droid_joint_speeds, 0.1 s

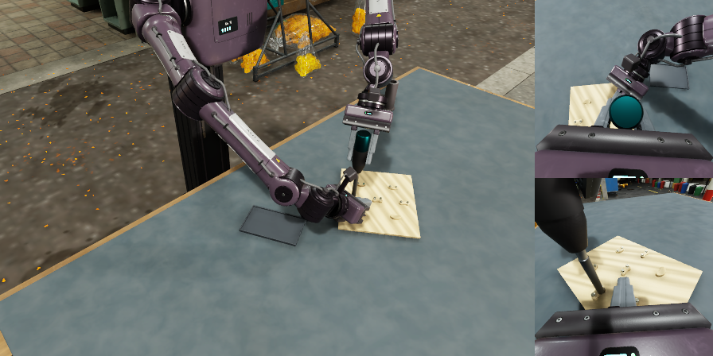R joints 70 15 -122 37 13 51 -102, 650 -12 22, 10 88 -47, 99 -11 1, 0. L joints 98 24 -110 81 -38 11 -89, 616 -24 157, 26 -51 -82, -89 -45 0, 35. Torso joints 692. Base. Camera 1070 -746 772, -57 52 -64, 68 73 -1

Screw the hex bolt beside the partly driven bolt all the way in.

[0.00, 0.00, 0.00, 0.00, 0.00, 0.00, 0.00, 1.00, 0.04, 0.05, 0.02, 0.06, -0.04, 0.00, 0.02, 1.00, 0.000, 0.000, 0.000, 0.00]
